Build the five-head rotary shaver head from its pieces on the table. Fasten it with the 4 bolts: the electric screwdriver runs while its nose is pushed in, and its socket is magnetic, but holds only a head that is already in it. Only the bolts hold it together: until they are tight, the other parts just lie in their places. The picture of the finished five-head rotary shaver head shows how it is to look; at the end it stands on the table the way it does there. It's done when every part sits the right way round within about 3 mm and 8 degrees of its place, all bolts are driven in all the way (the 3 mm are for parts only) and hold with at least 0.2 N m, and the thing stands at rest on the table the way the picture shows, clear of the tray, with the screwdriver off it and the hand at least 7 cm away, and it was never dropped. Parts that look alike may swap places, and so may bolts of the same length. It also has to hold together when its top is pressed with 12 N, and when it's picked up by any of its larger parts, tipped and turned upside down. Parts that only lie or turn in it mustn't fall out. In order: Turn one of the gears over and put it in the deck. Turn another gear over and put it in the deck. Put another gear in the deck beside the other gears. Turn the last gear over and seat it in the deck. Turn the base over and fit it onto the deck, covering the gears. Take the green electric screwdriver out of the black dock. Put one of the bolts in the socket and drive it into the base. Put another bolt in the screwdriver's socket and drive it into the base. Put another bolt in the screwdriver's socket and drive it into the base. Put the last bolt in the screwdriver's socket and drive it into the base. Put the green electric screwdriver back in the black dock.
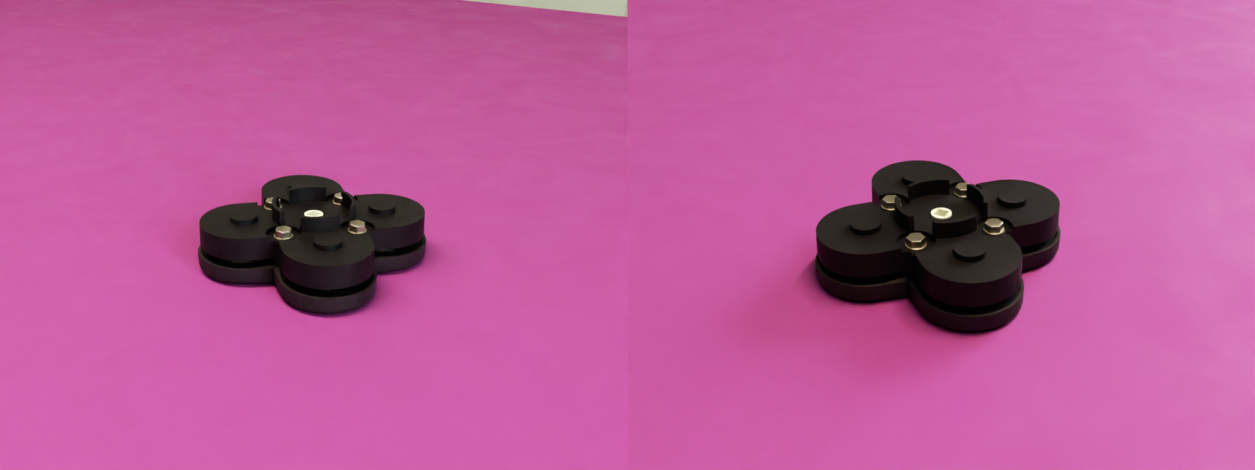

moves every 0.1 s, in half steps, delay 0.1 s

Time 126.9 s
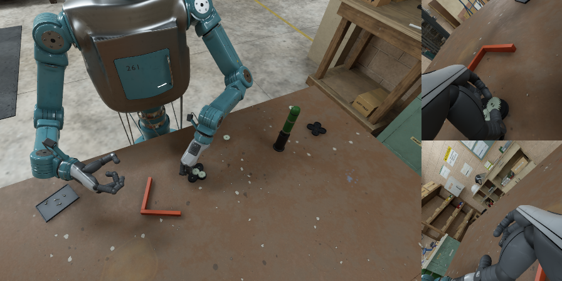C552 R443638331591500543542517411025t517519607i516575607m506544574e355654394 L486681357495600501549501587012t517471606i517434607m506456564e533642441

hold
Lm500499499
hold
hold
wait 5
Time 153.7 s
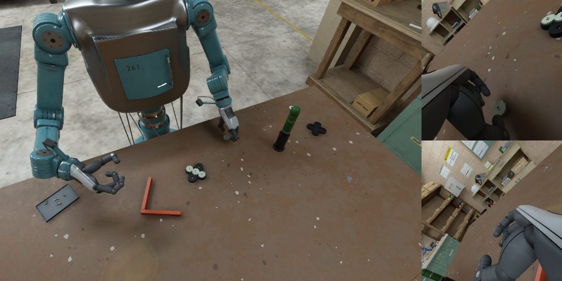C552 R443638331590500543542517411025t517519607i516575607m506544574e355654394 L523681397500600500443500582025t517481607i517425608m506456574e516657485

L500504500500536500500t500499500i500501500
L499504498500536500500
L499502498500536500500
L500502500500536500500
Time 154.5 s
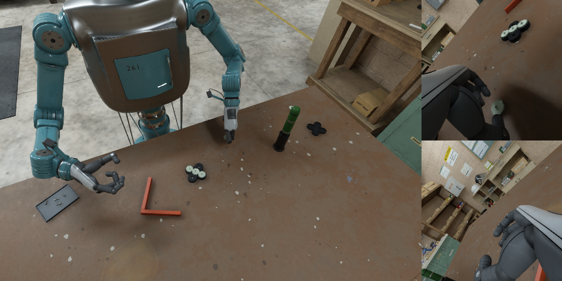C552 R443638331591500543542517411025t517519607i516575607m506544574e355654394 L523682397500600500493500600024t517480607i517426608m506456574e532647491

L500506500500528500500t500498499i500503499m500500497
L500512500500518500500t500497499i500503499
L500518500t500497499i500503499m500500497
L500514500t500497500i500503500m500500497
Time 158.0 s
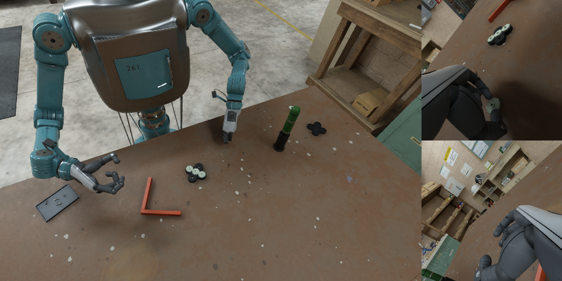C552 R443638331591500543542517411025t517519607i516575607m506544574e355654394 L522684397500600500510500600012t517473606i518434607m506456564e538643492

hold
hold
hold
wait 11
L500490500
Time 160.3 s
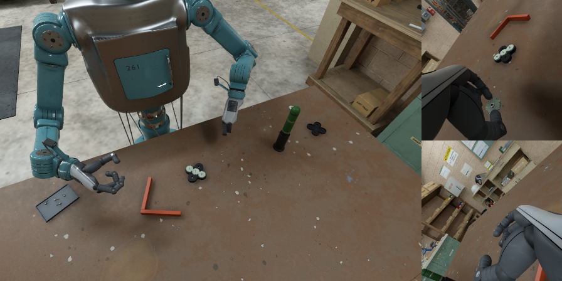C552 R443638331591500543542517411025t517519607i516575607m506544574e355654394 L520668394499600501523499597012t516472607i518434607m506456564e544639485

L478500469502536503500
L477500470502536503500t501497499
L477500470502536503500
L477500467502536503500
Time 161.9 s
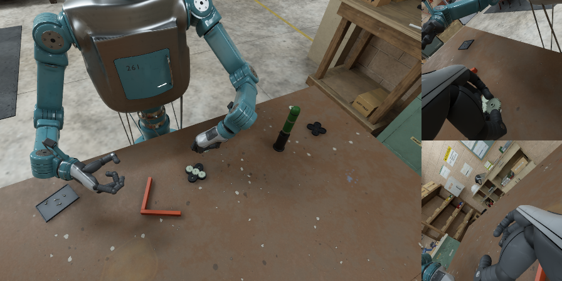C552 R443638331591500543542517411025t517519607i516575607m506544574e355654394 L500668369499599511597498524012t517472607i517434608m506456564e537636435

L475500468503536500500
L475500468503536500500
L475500468502536503500
L477502470502536503500e460460440
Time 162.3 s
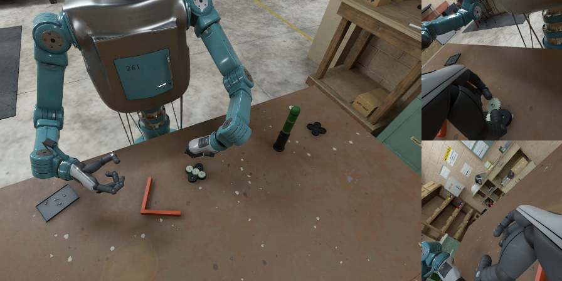C552 R443638331591500543542517411025t517519607i516575607m506544574e355654394 L495668362501599513600499497012t517472607i517434608m506456564e530630422

L477502470503536500500t500497499
L477502470503534500500e450444440
L476506473503534500500
L481516477501528502500
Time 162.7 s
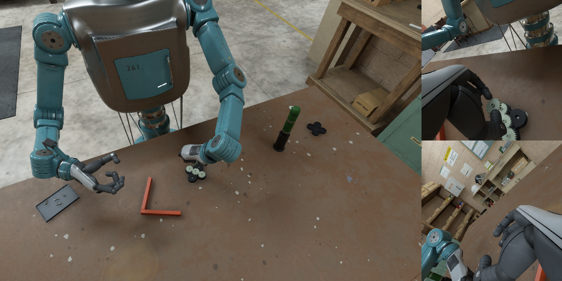C552 R443638331591500543542517411025t517519607i516575607m506544574e355654394 L490669356503599515596501471012t517472607i517434608m506456564e520620409

L488536486500516500500e437464463
L498544494
L505528497
Li501504498
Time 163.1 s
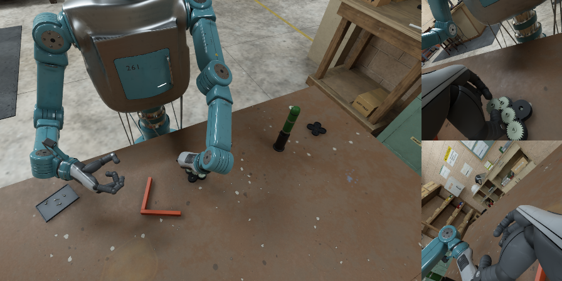C552 R443638331591500543542517411025t517519607i516575607m506544574e355654394 L488676354505599515592502461012t517472607i517435608m506456564e506612401

hold
hold
L500500500
hold
hold
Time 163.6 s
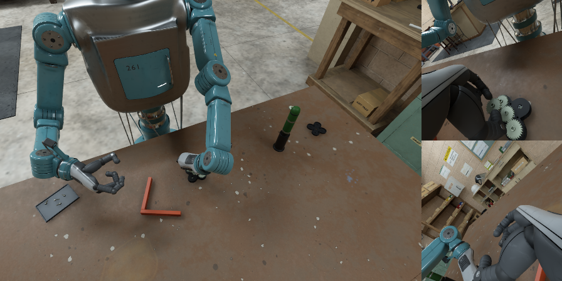C552 R443638331591500543542517411025t517519607i516575607m506544574e355654394 L488676353505599515592501461012t517472607i518435608m506456564e505612400

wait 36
L503502505i500504499
L514506517503500498500
L521510527505498497500
L523510530504498495500
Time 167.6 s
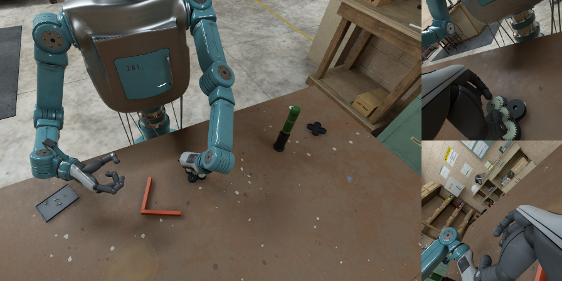C552 R443638331591500543542517411025t517519607i516575607m506544574e355654394 L490677356506598516592501461012t517472607i517435608m506456564e509614402

L520512525
L513516515502500499500
L505516507
L501510502
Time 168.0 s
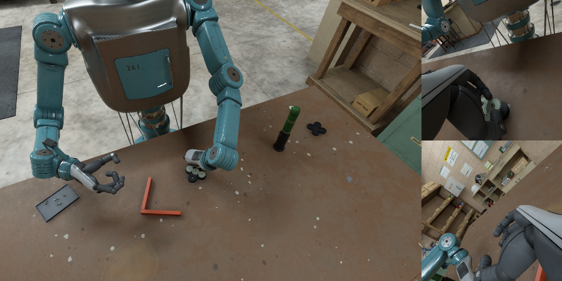C552 R443638331591500543542517411025t517519607i516575607m506544574e355654394 L494680360508598518593499462012t517472607i517435608m506456564e516619407

hold
L500500500
hold
Le496508501
hold
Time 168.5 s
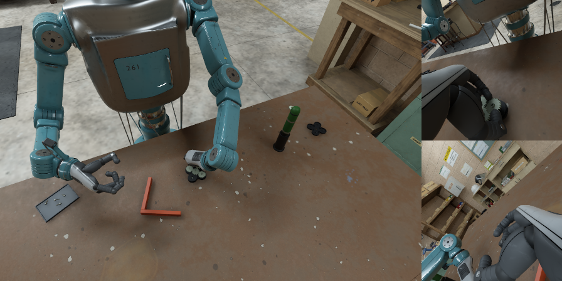C552 R443638331591500543542517411025t517519607i516575607m506544574e355654394 L494681360508598518593499462012t517472607i517435608m506456564e516619407

hold
hold
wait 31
Lt501496498
L500500500503500500500t501494498i501506498
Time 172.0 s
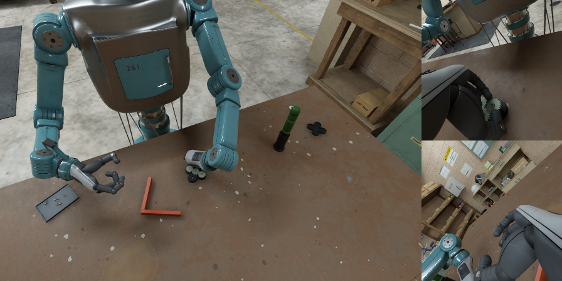C552 R443638331591500543542517411025t517519607i516575607m506544574e355654394 L494681360508598518593499462012t517472607i517435608m506456564e515620407

L500500500504502502500i501506497m500499499
L500498500504502502500t500493497i501507497
hold
hold
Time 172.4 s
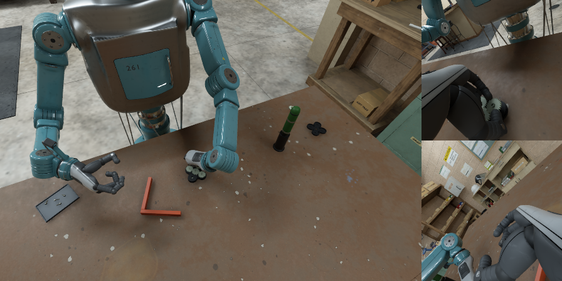C552 R443638331591500543542517411025t517519607i516575607m506544574e355654394 L494681360507598520592501461012t517472607i517435608m506455564e513619405

hold
Lm500500499
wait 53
L500502500500502500500
L500504500
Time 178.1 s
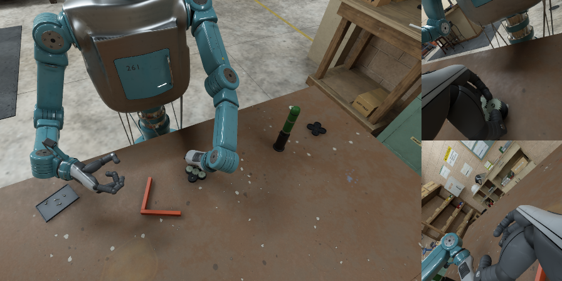C552 R443638331591500543542517411025t517519607i516575607m506544574e355654394 L494681360507598520592501461012t517472607i517435608m506455563e513619405

hold
L500502500
L500502500
hold
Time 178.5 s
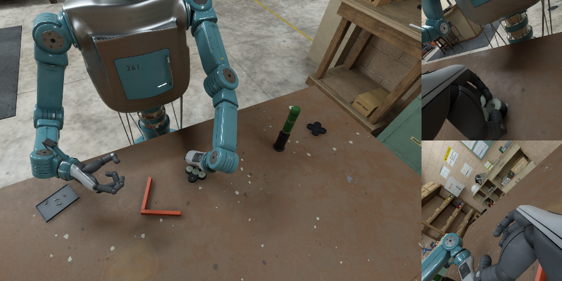C552 R443638331591500543542517411025t517519607i516575607m506544574e355654394 L494681360507598520592501460012t517472607i517435608m506455563e512619405

L499502498
L500504500
hold
L502502499t501497499
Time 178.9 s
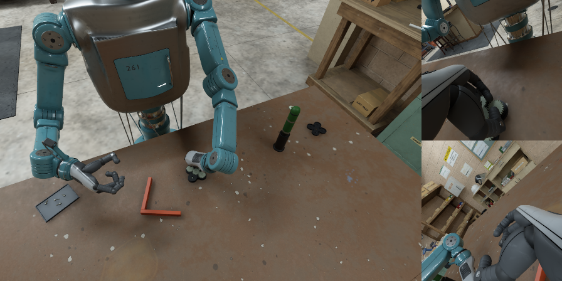C552 R443638331591500543542517411025t517519607i516575607m506544574e355654394 L494682360507598520592501460005t517468605i518439606m506455563e512619405

L502502499
L500502500t500498500i500502500
L500504500500498500500t499503502i499496502m500501512
L500500500500500500500
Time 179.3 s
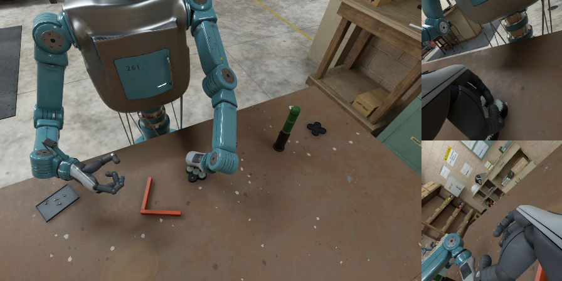C552 R443638331591500543542517411025t517519607i516575607m506544574e355654394 L494682360507598520592501461001t518465604i519442606m506455563e511618404

Lt500504502i499496502
Lt500503502m500500502
Lt500503501m500500501
hold
Lt500502501
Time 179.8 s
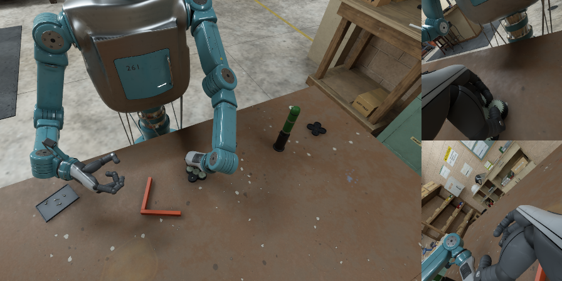C552 R443638331591500543542517411025t517519607i516575607m506544574e355654394 L494682360507598520592501460007t518469606i518437608m506457574e511618404

hold
L500500500
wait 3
Lt500500501
Lt500502501i500499500
Lt499509501i499493500
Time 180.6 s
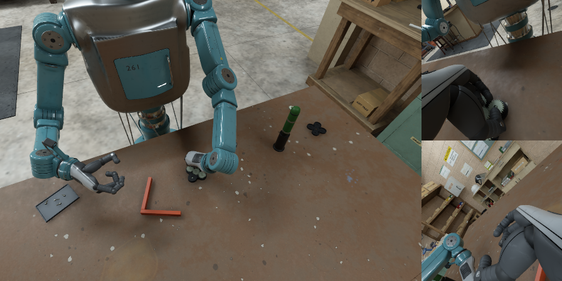C552 R443638331591500543542517411025t517519607i516575607m506544574e355654394 L494682360507598520592501460008t518469607i518437608m506457574e511618404

Lt499511501
Lt499510501
Lt499505500
L500494500t500499499i500498500
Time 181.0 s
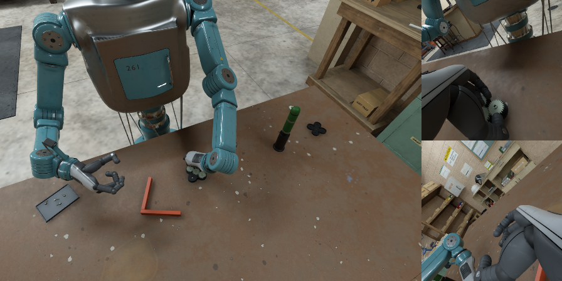C552 R443638331591500543542517411025t517519607i516575607m506544574e355654394 L494682360507598520592501460021t517479608i517430608m506456574e511618404

L500486503
L501476502
L500468500t500499500
L500460500
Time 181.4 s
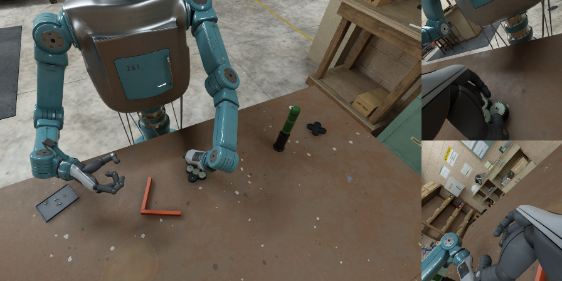C552 R443638331590500543542517411025t517519607i516575607m506544574e355654394 L494679361507598520592501460021t517478607i517429608m506456575e514619406

L500456500
L500466500
hold
L500498500
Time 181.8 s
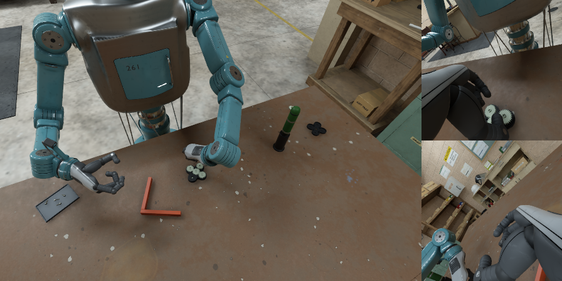C552 R443637331590500543542517411025t517519607i516575607m506544574e355654394 L494671360507598520592501460021t517478607i517428608m506456575e518618406

hold
hold
hold
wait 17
L501510502491500504500e521506512
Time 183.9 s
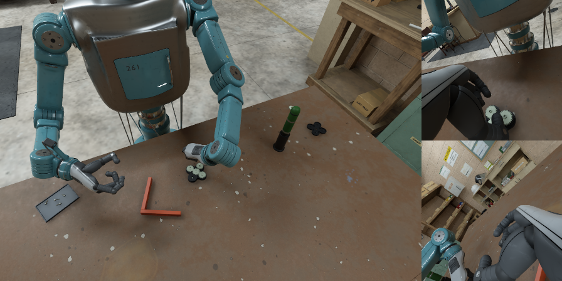C552 R443638331591500543542517411025t517519607i516575607m506544574e355654394 L494671360507598520592501460021t517478607i517428608m506456575e518617406

L503522500480500509500
L504528502474500511500
L502528503474500511500t500501500i500499500
L502528503474502511500
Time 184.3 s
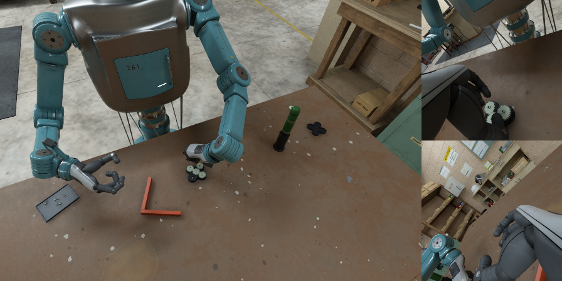C552 R443638331590500543542517411025t517519607i516575607m506544574e355654394 L495675360501600506592501460021t517478607i517428608m506456575e524621412

L502526503474502511500
L502518503481500508500
hold
hold
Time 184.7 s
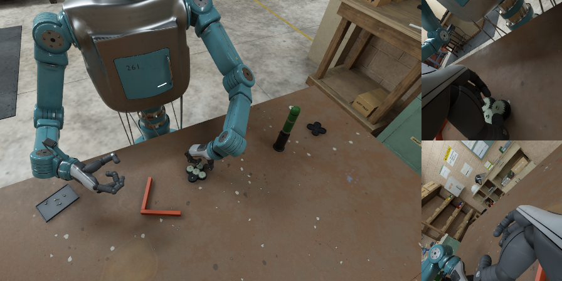C552 R443638331590500543542517411025t517519607i516575607m506544574e355654394 L495680360495599490591501459022t517479607i517427608m506456575e530627420

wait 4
Lt500499500
L500506497
L500512497i500501499
L500516500
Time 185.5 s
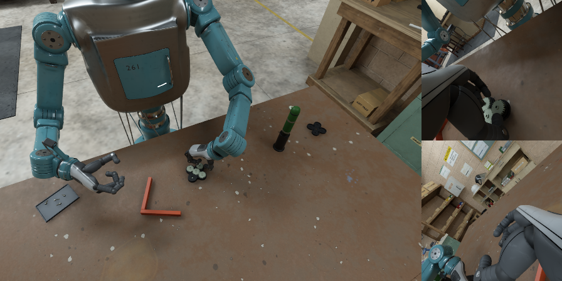C552 R443638331591500543542517411025t517519607i516575607m506544574e355654394 L495680360494599490591501459021t517478607i517427608m506456575e530628420

L498516501t500498500i500503500
L500512500t500495499i500505500
hold
Li501505500
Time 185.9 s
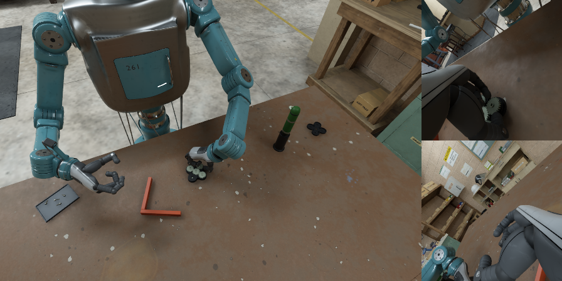C552 R443638331591500543542517411025t517519607i516575607m506544574e355654394 L495683360494599490591501459018t517476607i517431608m506456575e529628420

Li501505500
Lt501498500i500499500
Lt500501500i500501499
Lt500499500i500503499m500500498
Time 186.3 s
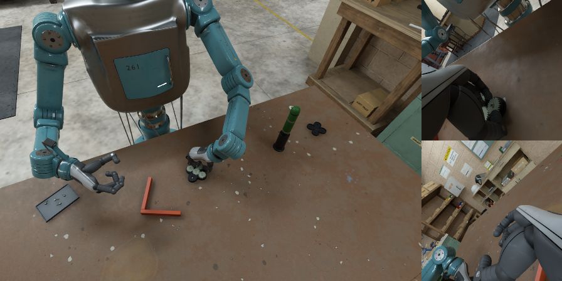C552 R443637331591500543542517411025t517519607i516575607m506544574e355654394 L495683360494599490591501459013t517473606i518434608m506456574e528628420

Lt500499499m500500497
L500498500t500498499i500504499m500500497
Lt501496499i501505499m500500497
Li501505498m500500497
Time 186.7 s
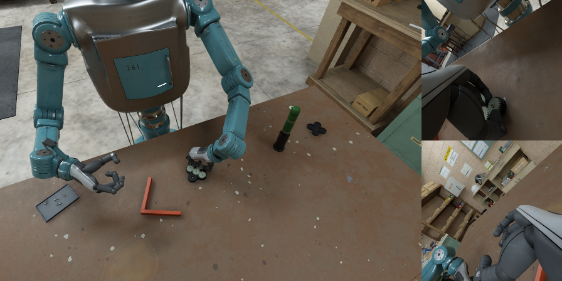C552 R443638331591500543542517411025t517519607i516575607m506544574e355654394 L495683360494599490591501459012t517473606i518436607m506456572e529628420

Lt501496499i501505498m500500497
L500500500t500496499i500504499m500500497
Lm500500497
Lt500501502i499496502m500500503e481526504
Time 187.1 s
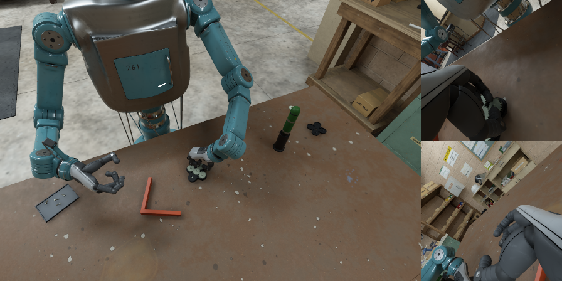C552 R443638331591500543542517411025t517519607i516575607m506544574e355654394 L495683360495599490591501459005t518469605i519441606m506456568e529628420

Lt500502502m500500506
Lm500500506
Lm500500504
hold
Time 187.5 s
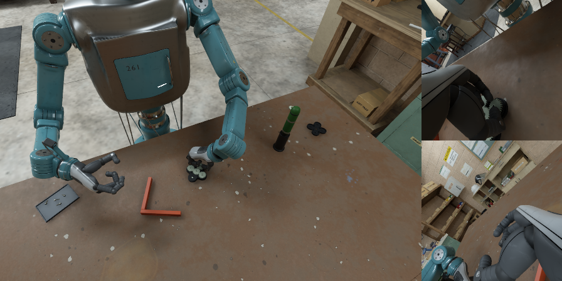C552 R443638331591500543542517411025t517519607i516575607m506544574e355654394 L495683360494599490591501459006t518468606i518438607m507457571e526632420

L500502500
hold
hold
hold
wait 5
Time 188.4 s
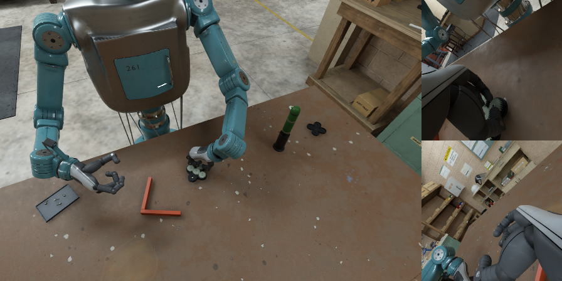C552 R443638331591500543542517411025t517519607i516575607m506544574e355654394 L495683360495599490591501459007t518469606i518437608m507457574e526632420

hold
hold
hold
hold
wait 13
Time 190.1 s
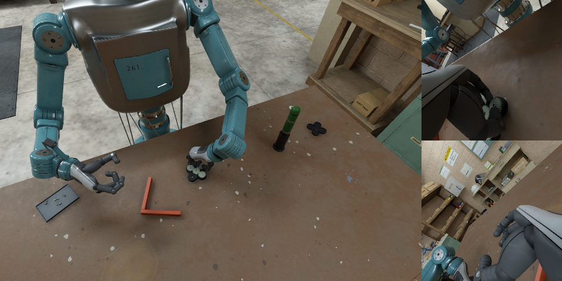C552 R443638331591500543542517411025t517519607i516575607m506544574e355654394 L495683360495599490591501459007t518469606i518437608m507457574e526631420

hold
hold
hold
hold
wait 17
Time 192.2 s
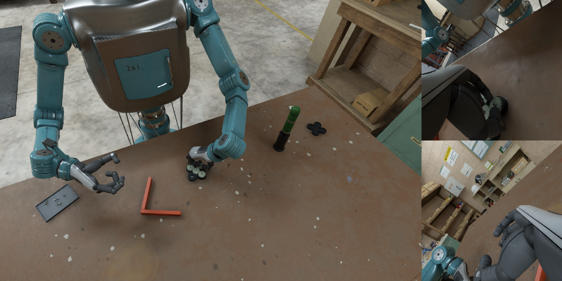C552 R443638331591500543542517411025t517519607i516575607m506544574e355654394 L495683360495599490591501459007t518469606i518437607m507457574e526631420

hold
hold
hold
hold
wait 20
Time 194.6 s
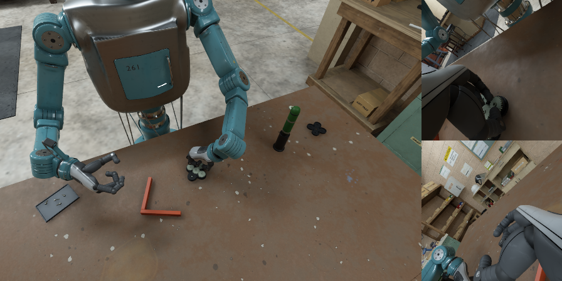C552 R443638331591500543542517411025t517519607i516575607m506544574e355654394 L495683360494599490591501459007t518469606i518437607m507457574e526631420

hold
hold
hold
hold
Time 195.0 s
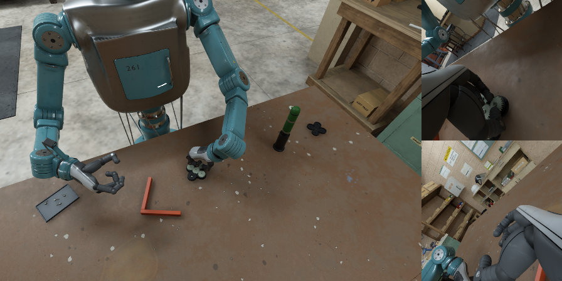C552 R443638331591500543542517411025t517519607i516575607m506544574e355654394 L495683360494599490591501459007t518469606i518437607m507457574e526631420

hold
hold
hold
hold
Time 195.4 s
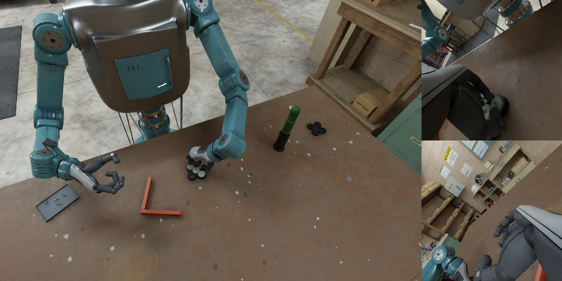C552 R443638331591500543542517411025t517519607i516575607m506544574e355654394 L495683360494599490591501459007t518469606i518437607m507457574e526631420

hold
hold
hold
hold
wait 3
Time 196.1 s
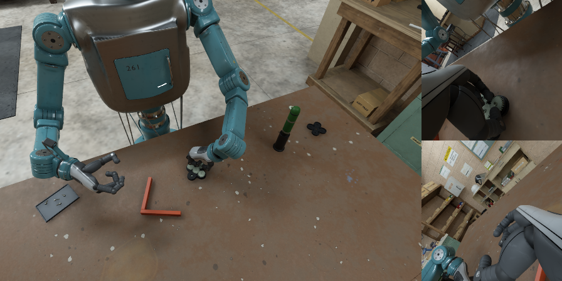C552 R443638331591500543542517411025t517519607i516575607m506544574e355654394 L495683360494599490591501459007t518469606i518437607m507457574e526631420

hold
hold
hold
hold
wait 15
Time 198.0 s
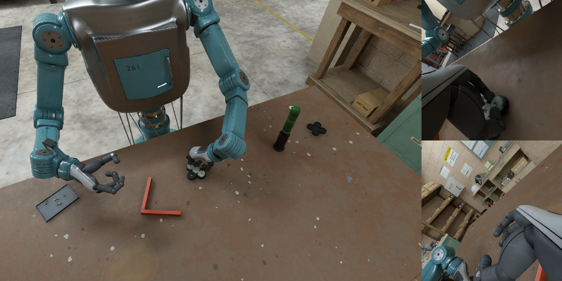C552 R443638331591500543542517411025t517519607i516575607m506544574e355654394 L495683360494599490591501459007t518469606i518437607m507457574e526631420

hold
hold
hold
hold
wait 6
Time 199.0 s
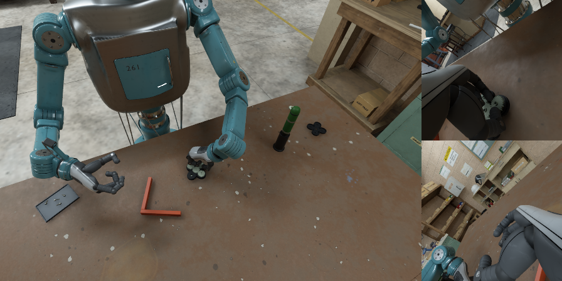C552 R443638331591500543542517411025t517519607i516575607m506544574e355654394 L495683360494599490591501459007t518469606i518437607m507457574e526631420

hold
hold
hold
hold
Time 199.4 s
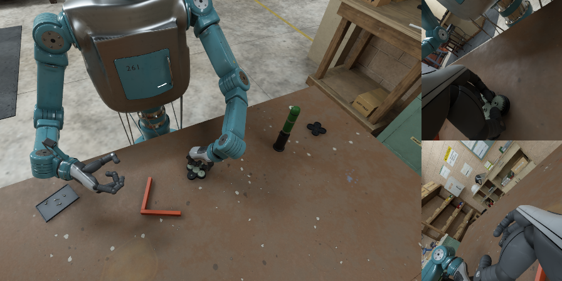C552 R443638331591500543542517411025t517519607i516575607m506544574e355654394 L495683360494599490591501459007t518469606i518437607m507457574e526631420

hold
hold
hold
hold
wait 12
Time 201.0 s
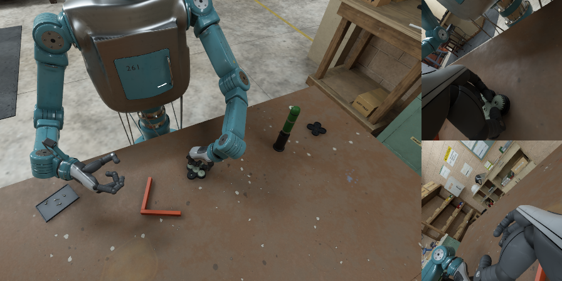C552 R443638331591500543542517411025t517519607i516575607m506544574e355654394 L495683360495599490591501459007t518469606i518437607m507457574e526631420

hold
hold
hold
hold
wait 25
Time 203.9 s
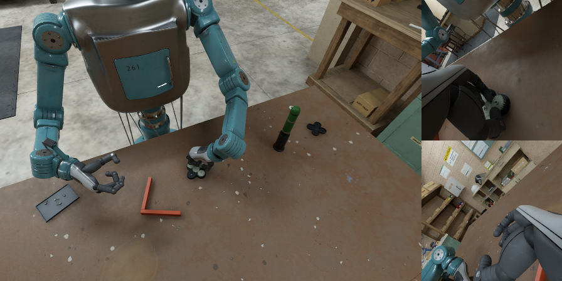C552 R443638331591500543542517411025t517519607i516575607m506544574e355654394 L495683360494599490591501459007t518469606i518437607m507457574e526631420

hold
hold
hold
hold
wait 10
